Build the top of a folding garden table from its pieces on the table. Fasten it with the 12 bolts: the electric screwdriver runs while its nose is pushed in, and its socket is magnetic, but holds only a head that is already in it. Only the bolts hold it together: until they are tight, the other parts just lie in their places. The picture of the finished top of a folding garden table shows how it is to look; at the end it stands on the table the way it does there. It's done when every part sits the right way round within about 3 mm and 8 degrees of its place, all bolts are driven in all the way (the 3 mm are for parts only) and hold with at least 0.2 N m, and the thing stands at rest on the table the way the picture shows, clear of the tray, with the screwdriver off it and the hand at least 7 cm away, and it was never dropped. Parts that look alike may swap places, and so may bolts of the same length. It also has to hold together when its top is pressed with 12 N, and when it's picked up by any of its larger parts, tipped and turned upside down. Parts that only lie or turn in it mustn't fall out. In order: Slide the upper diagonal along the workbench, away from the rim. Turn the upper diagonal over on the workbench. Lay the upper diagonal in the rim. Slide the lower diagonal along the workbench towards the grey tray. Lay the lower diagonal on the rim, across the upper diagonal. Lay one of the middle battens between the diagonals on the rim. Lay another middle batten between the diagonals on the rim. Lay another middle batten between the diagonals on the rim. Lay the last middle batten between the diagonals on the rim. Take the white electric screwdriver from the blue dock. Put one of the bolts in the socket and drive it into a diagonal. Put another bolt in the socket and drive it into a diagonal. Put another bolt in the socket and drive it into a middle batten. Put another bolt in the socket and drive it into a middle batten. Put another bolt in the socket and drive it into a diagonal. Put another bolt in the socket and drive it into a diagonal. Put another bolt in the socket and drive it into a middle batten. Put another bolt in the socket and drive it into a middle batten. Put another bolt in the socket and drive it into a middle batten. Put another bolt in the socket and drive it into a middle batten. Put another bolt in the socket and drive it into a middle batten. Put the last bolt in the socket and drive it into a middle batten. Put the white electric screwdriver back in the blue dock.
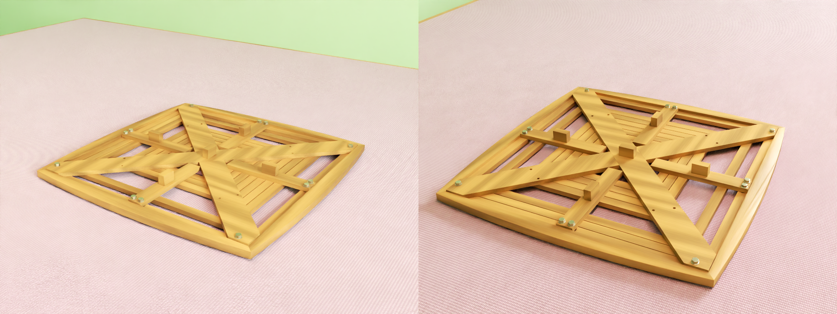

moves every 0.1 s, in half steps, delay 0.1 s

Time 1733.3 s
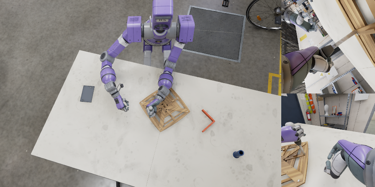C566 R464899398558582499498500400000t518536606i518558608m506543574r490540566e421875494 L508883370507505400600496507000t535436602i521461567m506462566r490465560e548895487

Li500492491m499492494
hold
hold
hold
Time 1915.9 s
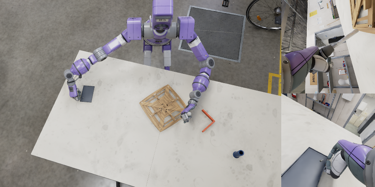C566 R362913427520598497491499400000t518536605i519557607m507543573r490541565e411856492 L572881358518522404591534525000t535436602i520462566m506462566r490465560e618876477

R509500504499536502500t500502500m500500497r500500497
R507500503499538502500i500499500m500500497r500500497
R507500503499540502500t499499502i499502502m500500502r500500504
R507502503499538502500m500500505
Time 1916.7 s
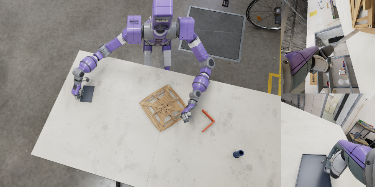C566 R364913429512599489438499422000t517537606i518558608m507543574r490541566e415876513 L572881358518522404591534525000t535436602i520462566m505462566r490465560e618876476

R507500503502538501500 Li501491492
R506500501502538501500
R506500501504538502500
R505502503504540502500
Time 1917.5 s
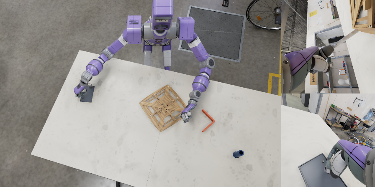C566 R366913429504599487406499467000t517536606i519558608m507543574r490541566e421882510 L572881358518522404591534525000t535436602i520461567m505462566r490465560e618876476

R505502503504538502500
R505502503504540500500
R505502503503540499500
R506502501503538499500
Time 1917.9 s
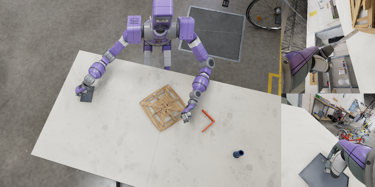C566 R367914430500599489400500495000t517536606i519558608m507543574r490541566e424884504 L572881358518522404591534525000t535436602i520461567m505462566r490465560e618876476

R506502501504538500500
R505500503504538500500
R505498503503538499500
R505500503503538499500 Lm501492494
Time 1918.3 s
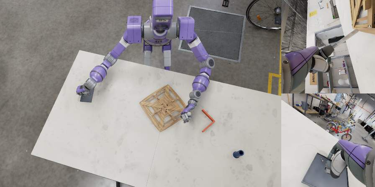C566 R369914430498600491402500522000t517536606i519558608m507543574r490541566e427883496 L572881358518522404591534525000t535436602i520461567m505462566r490465560e618876476

R504502502504540500500
R504502502504538500500
R504500502503532499500
R504500502501526498500 Li500492491
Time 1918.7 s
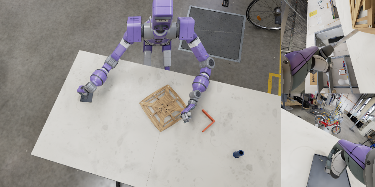C566 R369914431497600494412500547000t517536606i519558608m507543574r490541566e429880488 L572881358518522404591534525000t535436602i520461567m506462566r490465560e618876476

R504500502500518500500 Lm499492494
R502500501
hold
hold
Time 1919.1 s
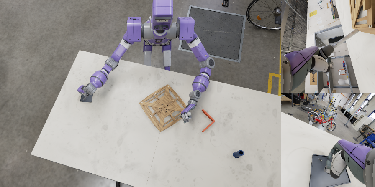C566 R370914431496600494416500554000t517536606i519558608m507543574r490541566e430879485 L572881358518522404591534525000t535436602i520461567m505462566r490465560e618876476

hold
hold
hold
hold
Li501492490
hold
hold
Lm500492493
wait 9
Lm500492494
Li502492491
hold
hold
Li501492491
hold
hold
hold
hold
Li500492491
hold
hold
hold
hold
R497502496
R489506486
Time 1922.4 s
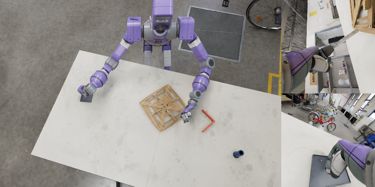C566 R369914431496600494416500554000t517536606i519558608m507543574r490541566e430879485 L572881358518522404591534525000t535436602i520462566m505462566r490465560e618876476

R484512477500502500500
R486516478
R492520485500502500500
R496518494
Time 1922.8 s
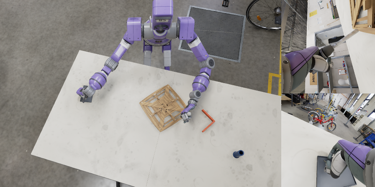C566 R367917427496600495416500555000t517536606i519558608m507543574r490541566e430875481 L572881358518522404591534525000t535436602i520462566m505462566r490465560e618876476

R499514497
hold
hold
hold
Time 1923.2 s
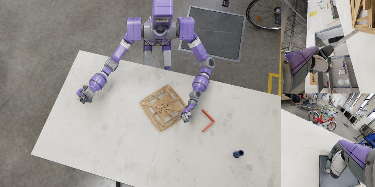C566 R367919426496600495416500555000t517536606i519558608m507543574r490541566e431875479 L572881358518522404591534525000t535436602i520462567m505462566r490465560e618876476

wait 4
R500502500 Li501492492
hold
hold
Rt500501500i500499500 Lm500492494
Rt500504498i500497499m500500498r500500498
R500502500m500500497r500500497 Li501492491
Rt501504498i501497498m500500497
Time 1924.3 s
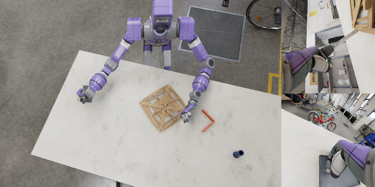C566 R367919426496600495416500555000t517539606i519556607m507543573r490541565e431875479 L572881358518522404591534525000t535436602i520461567m506462566r490465560e618876476

Ri501497499m500500497r500500497
Rm500500497r500500497
R500502500t500503498m500500497
Rt500504498i500497499m500500497r500500497
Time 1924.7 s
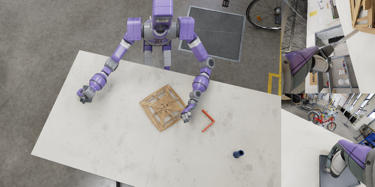C566 R367919426496600495416500555000t518539606i519555607m507543570r490541562e431875479 L572881358518522404591534525000t535436602i520461567m506462566r490465560e618876476

R501502503m500500497
R503502504m500500497r500501497
R504502506m500500497r500501497
R506502507
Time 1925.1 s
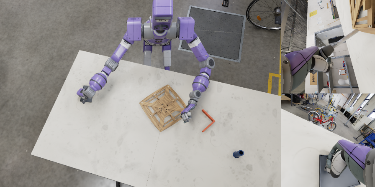C566 R367919427496600495416500555000t517539606i519555607m507544565r490541558e431876480 L572881358518522404591534525000t535436602i520461567m506462566r490465560e618876476

R506502510m500501498r499501498
R507502512
R508504515500504500500m500501499r500501499
R510502516500510500500
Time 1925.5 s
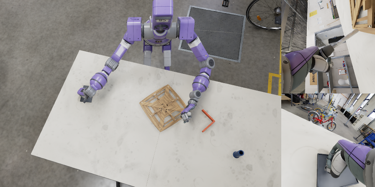C566 R368919429496600494416500555000t517539606i519555607m507544563r489542556e431878483 L572881358518522404591534525000t535436602i520461567m506462566r490465560e618876476

R511502514501516498500
R510500511501518498500i500497499
R512502512500520500500
R512502512500520500500
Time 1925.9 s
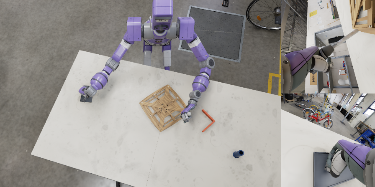C566 R371920432496600495423500564000t518541605i519554607m507545563r490543556e432879482 L572881358518522404591534525000t535436602i520461567m506462566r490465560e618876476

R512502512500518500500t500503499
R513502510500518500500
R513502510500518500500
R513502510501518498500
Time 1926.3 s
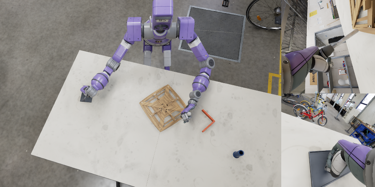C566 R373920434495600495432500574000t518541605i519554607m507545563r490543556e433879481 L572881358518522404591534525000t535436602i520461567m506462566r490465560e618876476

R515504511501520498500
R515504510500518500500
R513504506500514500500
R507502503m500500501r500500501
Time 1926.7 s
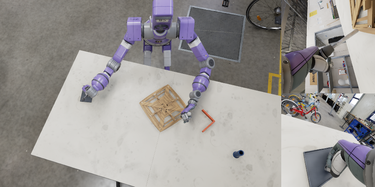C566 R376920436494600496443500582000t518541605i519554607m507545563r490543556e435879480 L572881358518522404591534525000t535436602i520461567m506462566r490465560e618876476

Rm500500502r500500502
hold
hold
Rr500499501e527502480
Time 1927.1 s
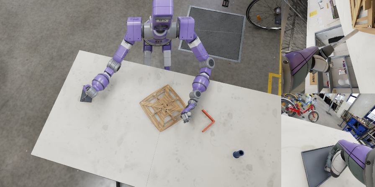C566 R377920436494600496444500583000t518541605i519554607m507545565r490543557e435879480 L572881358518522404591534525000t535436602i520461567m506462566r490465560e618876476

hold
Rm500500501
R499504502502500501500
L499498502
